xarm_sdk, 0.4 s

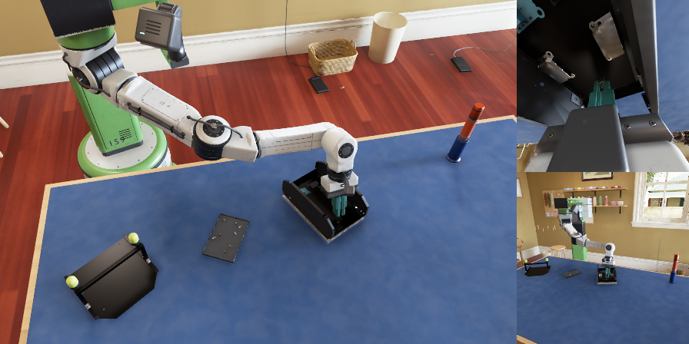R 834 508 806, 29 -4 -96, 13 99 0, 5. Base. Camera 1387 -28 1819, -59 29 -75, 44 90 0
arm.set_servo_cartesian([834.5, 508.1, 806.5, -179.7, 17.1, 172.9])
arm.set_gripper_position(46)
base.move(0.0, 0.0, 0.0)

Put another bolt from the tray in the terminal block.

arm.set_servo_cartesian([835.4, 509.2, 800.2, -179.7, 17.2, 172.9])
arm.set_gripper_position(0)
